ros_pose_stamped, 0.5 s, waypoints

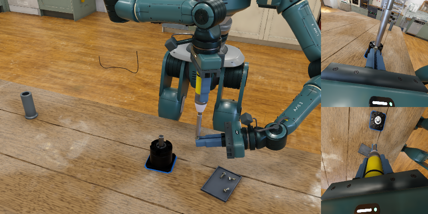R 455 108 269, 0 1 -100, -86 -50 0, 34. L 454 116 106, 25 -95 -20, -97 -26 1, 4. Base. Camera 1140 262 676, -78 -31 -55, -37 93 1
right_pose: {position: {x: 0.4549, y: 0.1084, z: 0.2687}, orientation: {x: -0.867, y: 0.498, z: 0.002, w: 0.002}}
right_gripper: {position: 0.0343}
left_pose: {position: {x: 0.4535, y: 0.1161, z: 0.1063}, orientation: {x: 0.614, y: -0.470, z: 0.502, w: 0.388}}
left_gripper: {position: 0.0038}
base: {forward: 0.0000, left: 0.0000, turn_left: 0.000}

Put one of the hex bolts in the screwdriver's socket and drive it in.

right_pose: {position: {x: 0.4547, y: 0.1073, z: 0.2555}, orientation: {x: -0.867, y: 0.498, z: 0.001, w: 0.003}}
right_gripper: {position: 0.0224}
left_pose: {position: {x: 0.4534, y: 0.1161, z: 0.1065}, orientation: {x: 0.614, y: -0.470, z: 0.502, w: 0.388}}
left_gripper: {position: 0.0000}
base: {forward: -0.0002, left: 0.0002, turn_left: 0.000}
